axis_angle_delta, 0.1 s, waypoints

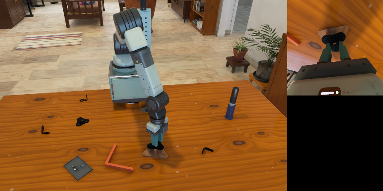R 450 87 73, 1 1 -100, -68 73 0, 28. Camera 1198 -45 817, -83 8 -55, 10 99 -1

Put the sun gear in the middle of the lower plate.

position: 0.0 0.0 -0.1; gripper: 0.0
